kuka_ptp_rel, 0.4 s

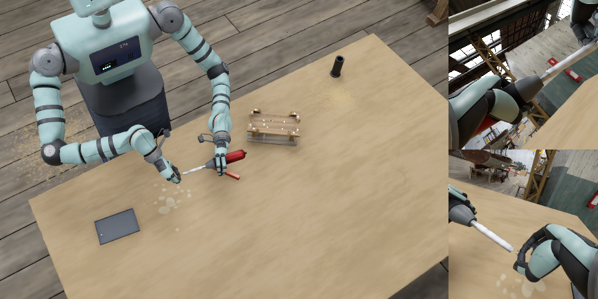R joints 67 36 -56 101 54 -84 123, 575 -5 146, 13 47 -87, 97 -24 1, 0, tips 15 34 90, 16 45 91, 5 38 53. L joints 33 30 -24 93 2 -11 41, 646 125 157, 74 -38 -55, -50 23 -84, 0, tips 12 -35 102, 17 -39 103, 4 -34 101. Torso joints 218. Base. Camera 1260 -231 1492, -44 27 -86, 51 86 0

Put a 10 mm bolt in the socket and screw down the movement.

R: PTP_REL {A1 -0.08, A2 -0.42, A3 -0.30, A4 0.60, A5 -1.17, A6 -1.44, A7 1.36}
R: GRIP(0.3)
